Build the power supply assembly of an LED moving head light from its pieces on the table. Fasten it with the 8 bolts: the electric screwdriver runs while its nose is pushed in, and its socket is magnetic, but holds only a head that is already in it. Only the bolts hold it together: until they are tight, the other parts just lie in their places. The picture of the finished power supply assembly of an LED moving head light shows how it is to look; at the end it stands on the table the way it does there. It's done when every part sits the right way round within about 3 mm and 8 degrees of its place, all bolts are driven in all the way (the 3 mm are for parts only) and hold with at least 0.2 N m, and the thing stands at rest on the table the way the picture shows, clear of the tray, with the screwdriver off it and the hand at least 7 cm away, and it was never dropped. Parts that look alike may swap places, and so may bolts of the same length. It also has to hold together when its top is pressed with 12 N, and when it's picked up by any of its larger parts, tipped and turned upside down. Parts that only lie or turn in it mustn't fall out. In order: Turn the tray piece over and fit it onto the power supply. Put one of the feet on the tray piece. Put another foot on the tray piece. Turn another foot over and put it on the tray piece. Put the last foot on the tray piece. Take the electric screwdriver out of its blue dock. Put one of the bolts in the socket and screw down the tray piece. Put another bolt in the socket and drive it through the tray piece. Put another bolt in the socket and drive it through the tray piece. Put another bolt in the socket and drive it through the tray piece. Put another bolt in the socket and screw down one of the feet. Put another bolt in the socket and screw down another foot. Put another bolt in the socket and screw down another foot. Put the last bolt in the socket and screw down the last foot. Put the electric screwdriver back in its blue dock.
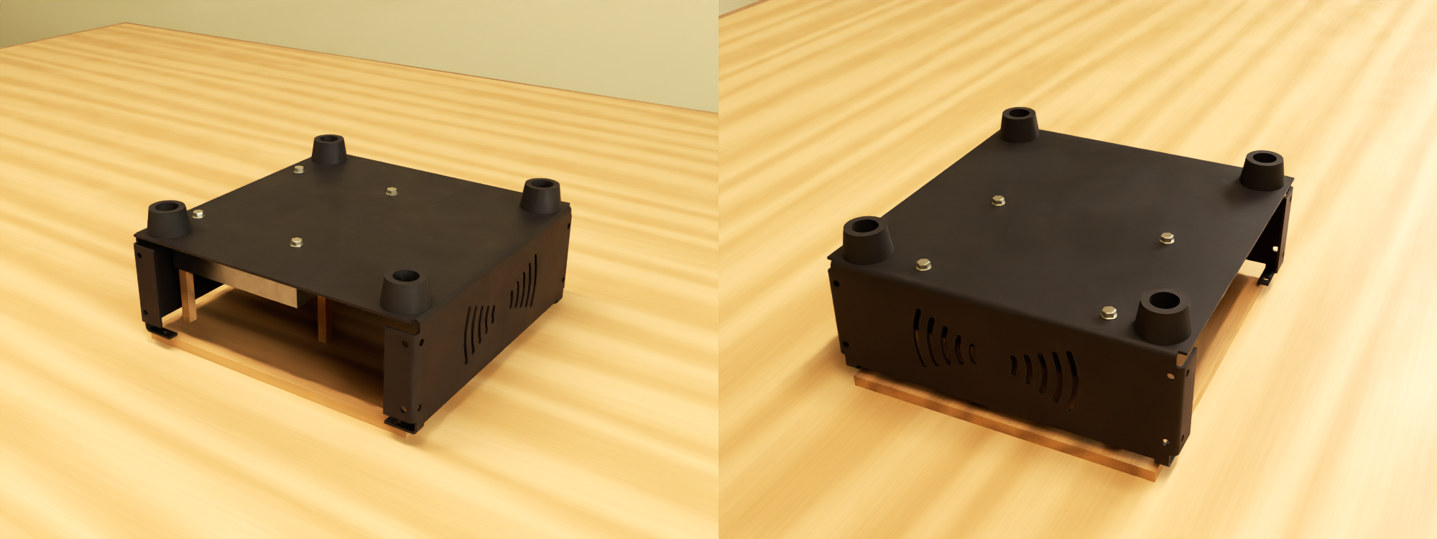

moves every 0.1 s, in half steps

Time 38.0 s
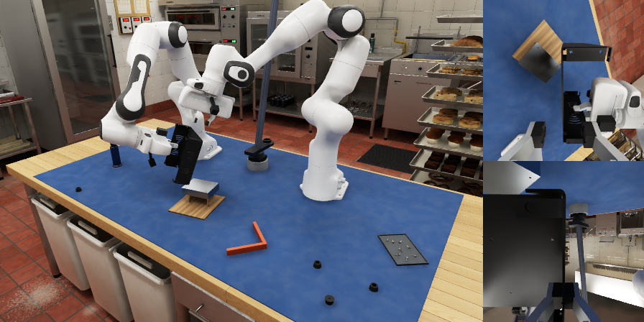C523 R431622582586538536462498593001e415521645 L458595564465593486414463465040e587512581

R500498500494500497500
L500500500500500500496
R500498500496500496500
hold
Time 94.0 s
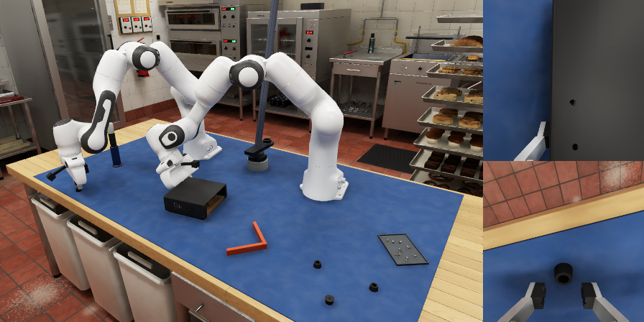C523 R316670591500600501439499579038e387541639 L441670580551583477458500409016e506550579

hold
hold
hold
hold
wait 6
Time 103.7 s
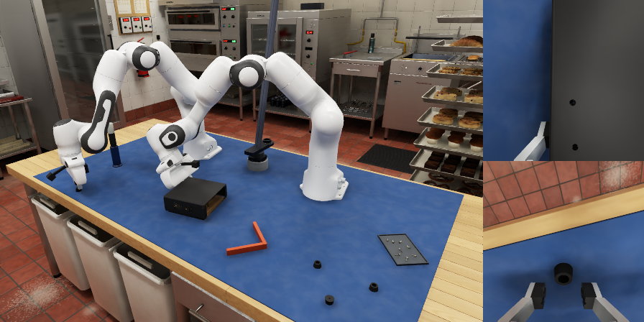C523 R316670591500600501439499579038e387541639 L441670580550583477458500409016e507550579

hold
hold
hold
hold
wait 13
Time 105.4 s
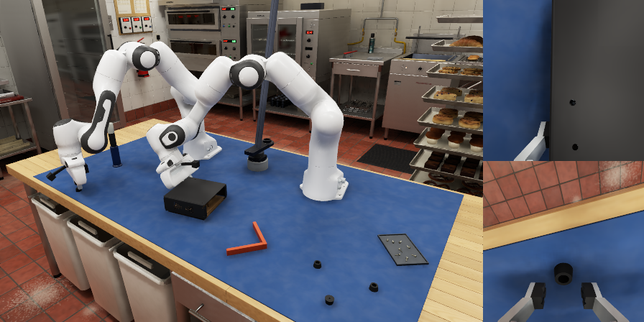C523 R316670591500600501439499579038e387541639 L441670580550583477458500409016e507550579

hold
hold
hold
hold
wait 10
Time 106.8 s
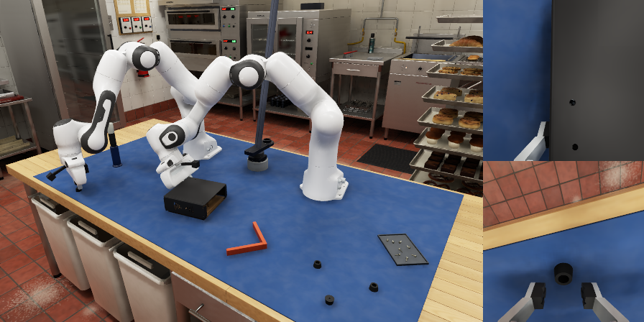C523 R316670591500600501439499579038e387541639 L441670580550583477458500409016e507550579

hold
hold
hold
hold
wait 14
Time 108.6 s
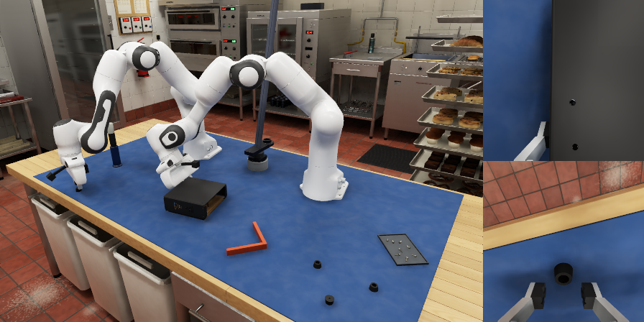C523 R316670591500600501439499579038e387541639 L441670580550583477458500409016e507550579

hold
hold
hold
hold
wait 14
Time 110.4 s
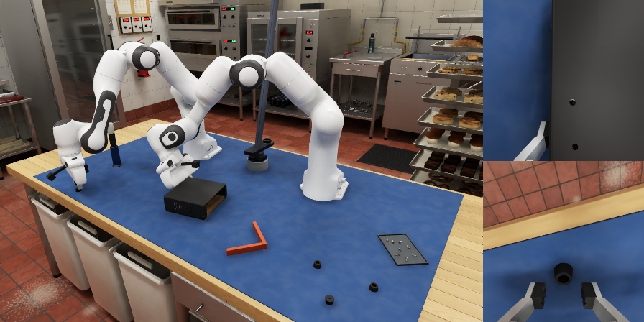C523 R316670591500600501439499579038e387541639 L441670580550583477458500409016e507550579

hold
hold
hold
hold
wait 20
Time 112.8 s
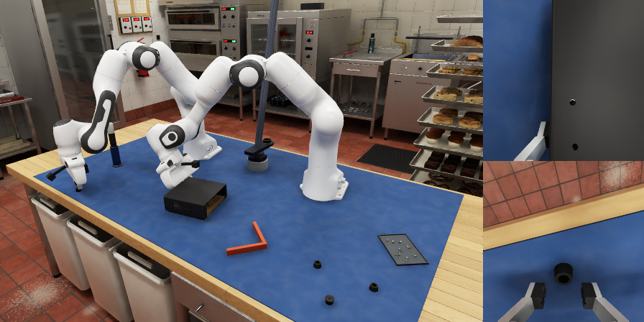C523 R316670591500600501439499579038e387541639 L441670580550583477458500409016e507550579

hold
hold
hold
hold
hold
L500500500500502500500
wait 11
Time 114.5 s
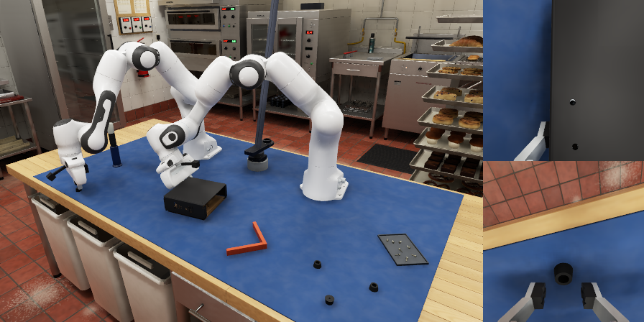C523 R316670591500600501439499579038e387541639 L441670580550583477457500410016e507550579

hold
hold
hold
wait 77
L500502500500502500515
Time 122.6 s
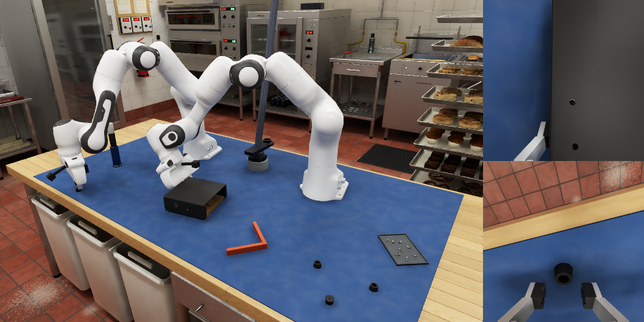C523 R316670591500600501439499579038e387541639 L441670580550583476457500410016e507550579

L500502500500500500513
hold
L500500500
hold
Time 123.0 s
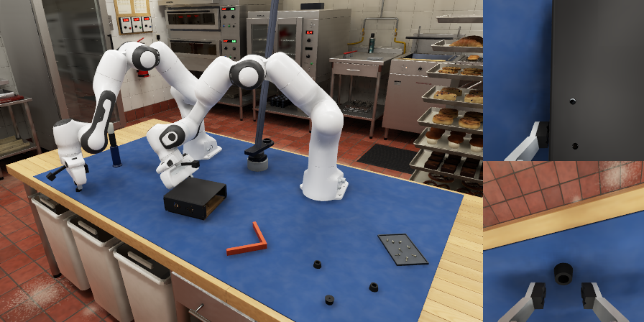C523 R316670591500600501439499579038e387541639 L441670580550583476457500410029e507550579

L496492504
L490480507
L480468511
L474460511
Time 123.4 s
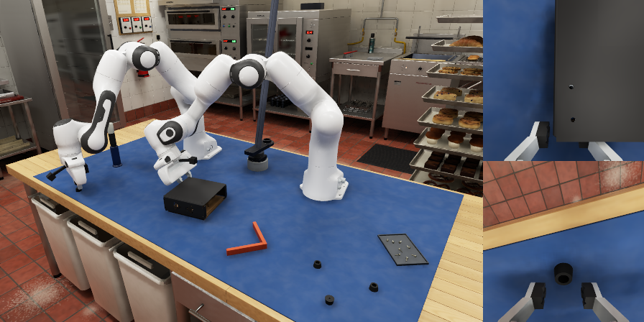C523 R316670591500600501439499579038e387541639 L438665581550583476457500410029e507550579

L476454509
L480452505
L496452496
L515454483
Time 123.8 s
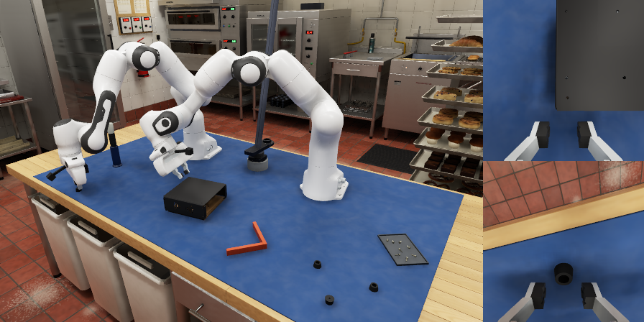C523 R316670591500600501439499579038e387541639 L436655581550583476457500410029e508547579

L520460478
L519472482
L513484490
hold
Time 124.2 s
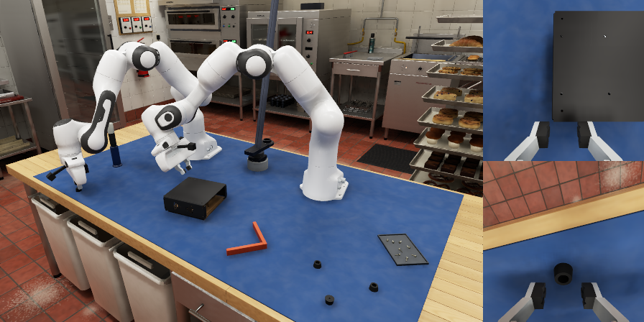C523 R316670591500600501439499579038e387541639 L439650578550583476457500410029e513541577

hold
hold
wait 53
L496502504
L486510511
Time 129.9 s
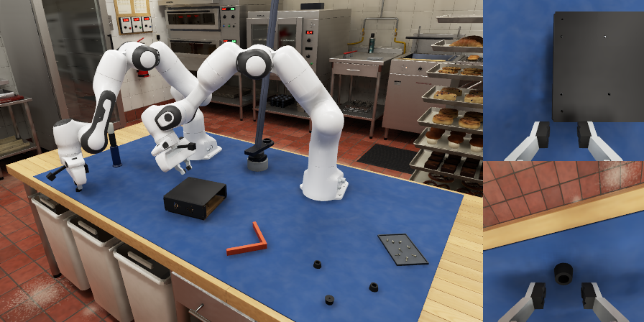C523 R316670591500600501439499579038e387541639 L439650578550583476457500410029e512541577

L477522519500502500505
L477536522
L485544517500500500504
L501544504
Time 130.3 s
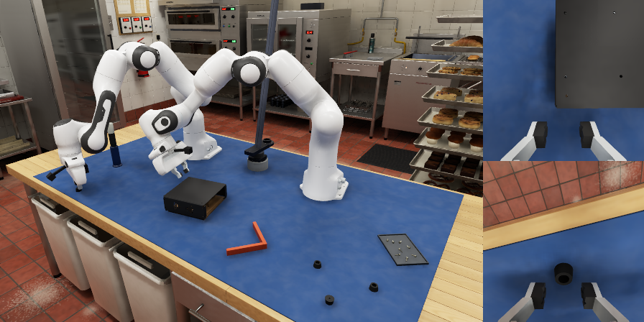C523 R316670591500600501439499579038e387541639 L435657582550583476457500410034e508548579

L513540493500500500497
L520536489
L521536491
L520530492
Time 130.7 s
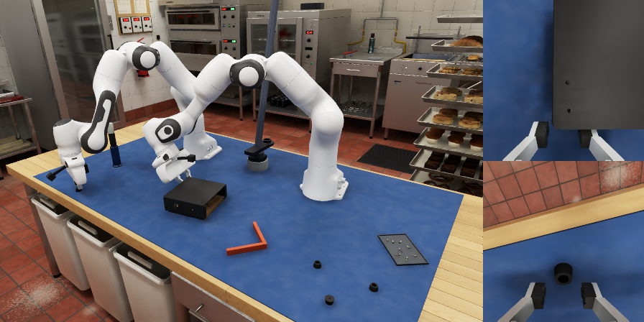C523 R316670591500600501439499579038e387541639 L438665581551583476457500410031e507550579

L513522493
L506510494
L501502499500500500503
hold
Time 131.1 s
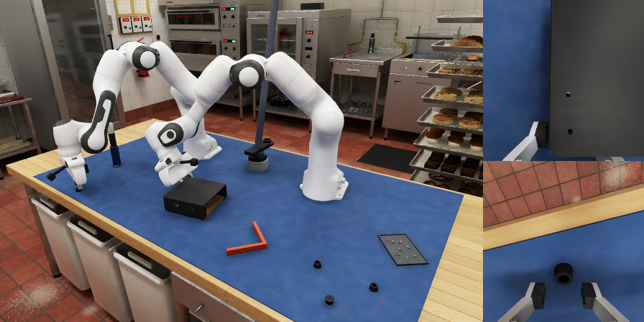C523 R316670591500600501439499579038e387541639 L440668580551583476457500410031e507550578

hold
hold
L501500501500500500495
hold
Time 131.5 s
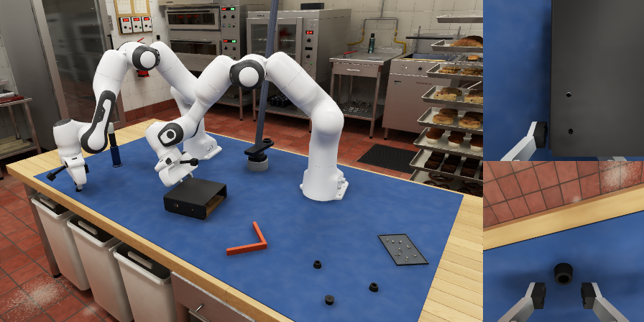C523 R316670591500600501439499579038e387541639 L440668580551583476457500410034e507550578

hold
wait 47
L501504499
L504508499500498500500
L507510499
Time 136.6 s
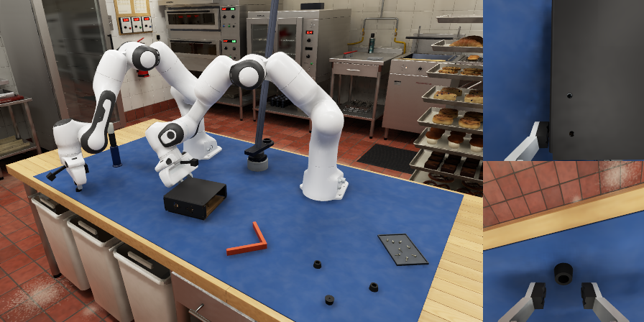C523 R316670591500600501439499579038e387541639 L440668580551583476457500410029e507550578

L504508499
L504506499
L503504497
hold
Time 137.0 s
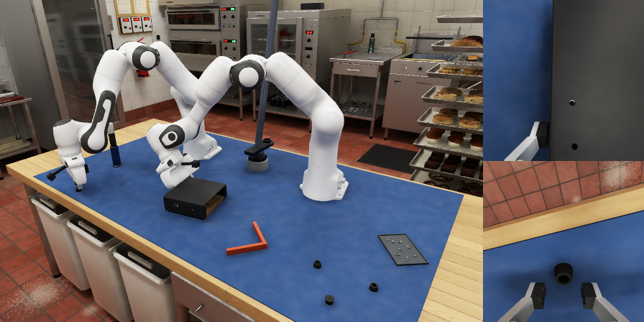C523 R316670591500600501439499579038e387541639 L441670580551583476457500410029e507550578

L501502499500500500494
hold
hold
hold
L501502499501500501476
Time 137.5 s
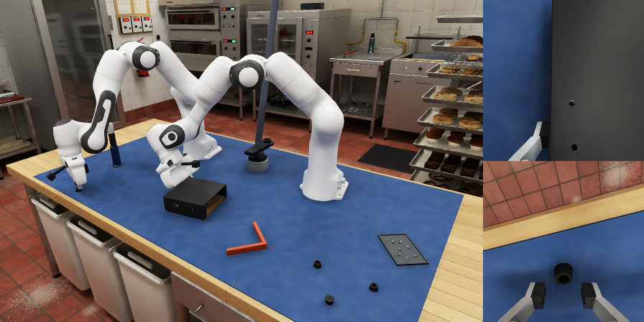C523 R316670591500600501439499579038e387541639 L441670580551583476457500410023e507550578

hold
L501502499
L501502499500498500500
hold
L500502500
L500502500500496500500
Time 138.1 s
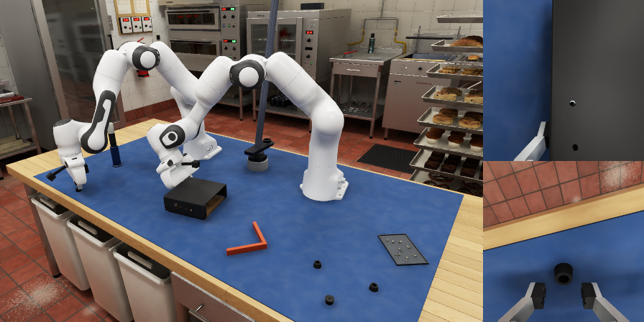C523 R316670591500600501439499579038e387541639 L441670580550583476458500409016e507550578

hold
L500502500
hold
hold
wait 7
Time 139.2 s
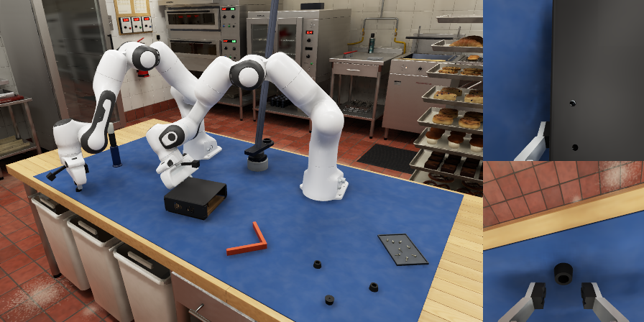C523 R316670591500600501439499579038e387541639 L441670580551583477459500409016e507550578

hold
hold
hold
hold
L500502500
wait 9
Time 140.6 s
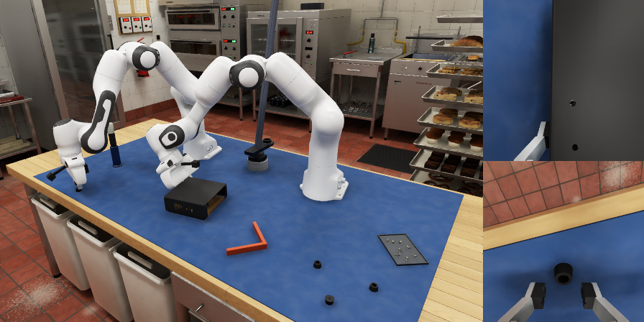C523 R316670591500600501439499579038e387541639 L441670580551583477459500409016e506550578

hold
hold
hold
hold
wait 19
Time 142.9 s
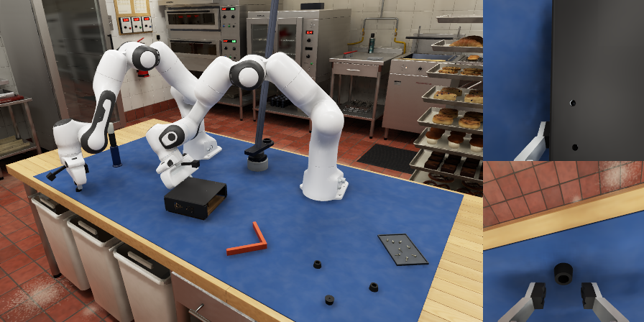C523 R316670591500600501439499579038e387541639 L441670580551583477459500409016e506550578

hold
hold
hold
hold
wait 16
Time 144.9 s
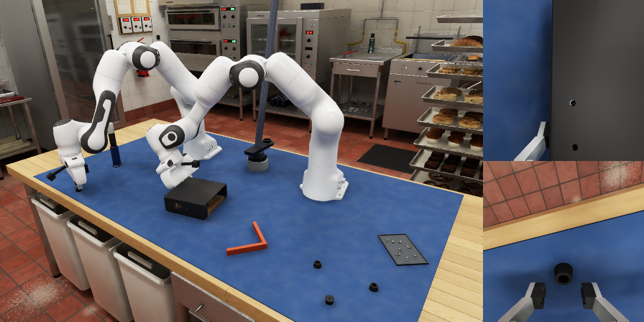C523 R316670591500600501439499579038e387541639 L441670580551583477459500409016e506550578

hold
hold
hold
hold
hold
hold
hold
hold
hold
hold
L500502500500502500500
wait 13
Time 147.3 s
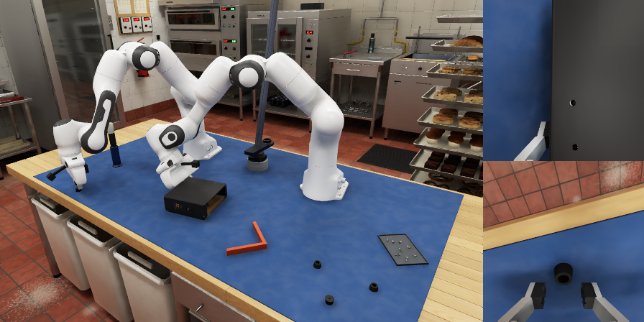C523 R316670591500600501439499579038e387541639 L441670580551583477458500409016e506550578

hold
hold
hold
hold
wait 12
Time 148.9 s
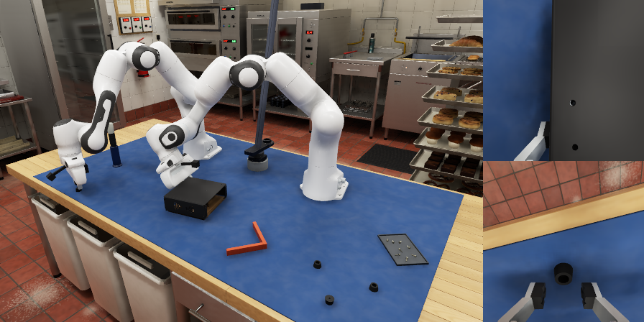C523 R316670591500600501439499579038e387541639 L441670580551583477458500409016e506550578

hold
hold
hold
hold
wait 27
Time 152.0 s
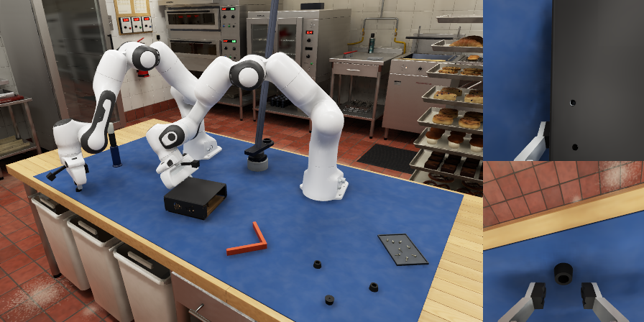C523 R316670591500600501439499579038e387541639 L441670580551583477458500409016e506550578

hold
hold
hold
hold
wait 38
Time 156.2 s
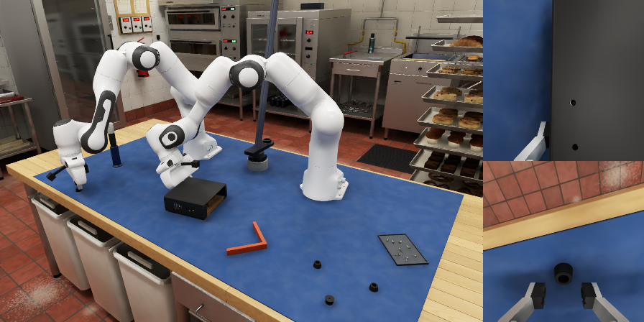C523 R316670591500600501439499579038e387541639 L441670580551583477458500409016e506550578

hold
hold
hold
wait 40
L500502500501502501515
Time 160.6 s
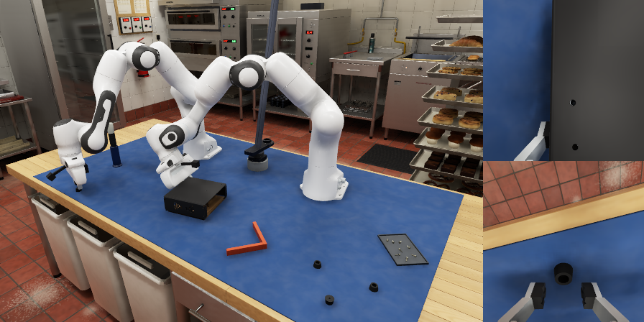C523 R316670591500600501439499579038e387541639 L441670580551583477458500409016e506550578

L501502499500502500513
L501502499500500500500
hold
L497498500
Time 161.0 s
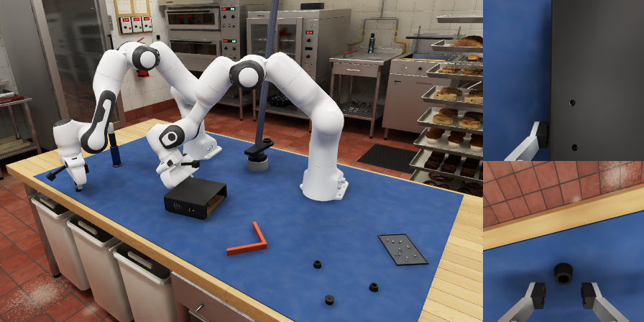C523 R316670591500600501439499579038e387541639 L441670580551583476458500409029e506550578

L491488503
L484476507
L477462514
L476456515
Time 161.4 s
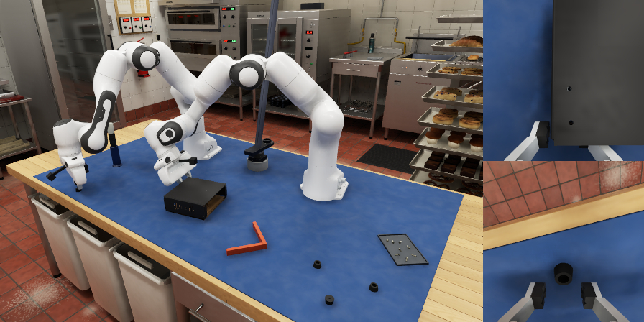C523 R316670591500600501439499579038e387541639 L438665581551583477458500409029e507550578

L477450511
L489450503
L504450490e520470503
L517454481
